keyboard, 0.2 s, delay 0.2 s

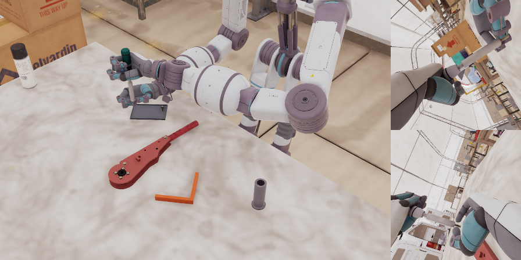R -254 1022 1312, 2 -25 -97, -99 10 -5, 6, tips 24 39 133, 26 77 135, 8 54 93. L -328 856 1285, -96 -4 -29, 29 6 -96, 0, tips 47 -77 128, 30 -52 80, 8 -50 80. Base. Camera 1970, -2 66 75, 100 3 0

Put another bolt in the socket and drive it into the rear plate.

R> x1 L> middle 0 1 -1
